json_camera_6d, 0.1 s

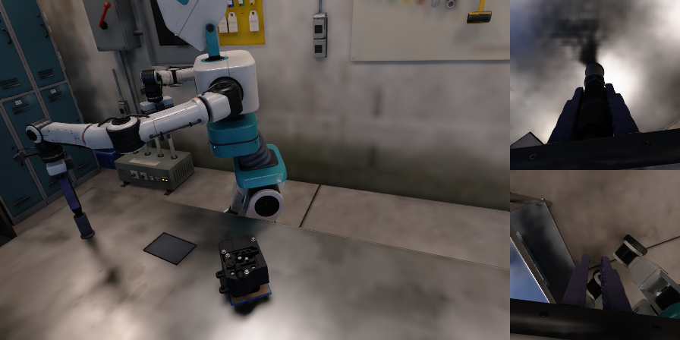R -397 -147 1424, 10 87 49, 80 -36 48, 18. L -608 109 1083, 10 87 48, -51 -37 77, 33. Base. Camera 703, -9 -87 -48
{"right": {"position": [-0.397, -0.147, 1.424], "rotation": [-0.593, -0.341, 0.729, 0.799, -0.359, 0.482], "gripper": 0.018}, "left": {"position": [-0.608, 0.109, 1.083], "rotation": [-0.853, 0.326, -0.408, -0.512, -0.370, 0.775], "gripper": 0.033}, "base": [0.000, 0.000, 0.000]}

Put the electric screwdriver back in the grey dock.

{"right": {"position": [-0.397, -0.147, 1.424], "rotation": [-0.593, -0.341, 0.729, 0.799, -0.359, 0.482], "gripper": 0.018}, "left": {"position": [-0.606, 0.115, 1.087], "rotation": [-0.852, 0.325, -0.411, -0.514, -0.371, 0.773], "gripper": 0.000}, "base": [0.000, 0.000, 0.000]}
